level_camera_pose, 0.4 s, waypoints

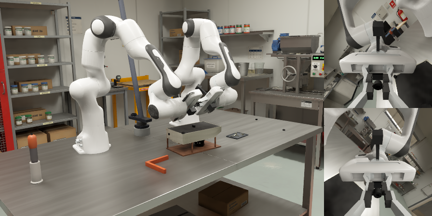R 164 291 1592, 76 0 65, 46 -71 -53, 22. L 182 292 1608, -75 0 -66, -47 71 53, 15. Camera 1297, -1 19 98, 100 3 0
R541573648576500565546429447022 L546573652425500434453571553015

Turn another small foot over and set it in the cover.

R541573648576500565546429447000 L545573652425500434453571553000
